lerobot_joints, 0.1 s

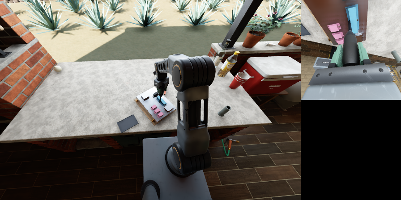R joints -7 30 98 -5 61 -22, 503 42 203, -15 -9 -98, 53 -85 0, 37. Torso joints 506. Base. Head -4 54. Camera 12 161 764, 59 -4 -81, -7 -100 0
{"j1.pos": -7.2, "j2.pos": 29.5, "j3.pos": 98.1, "j4.pos": -4.9, "j5.pos": 61.4, "j6.pos": -22.0, "grip.pos": 40, "t1.pos": 505.8, "forward.pos": 0.0, "left.pos": 0.0, "turn_left.pos": 0.0, "pan.pos": -3.9, "tilt.pos": 54.0}

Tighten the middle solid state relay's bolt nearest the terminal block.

{"j1.pos": -7.2, "j2.pos": 29.6, "j3.pos": 97.9, "j4.pos": -4.9, "j5.pos": 61.7, "j6.pos": -22.1, "grip.pos": 0, "t1.pos": 505.6, "forward.pos": 0.1, "left.pos": 0.0, "turn_left.pos": 0.0, "pan.pos": -4.1, "tilt.pos": 54.0}
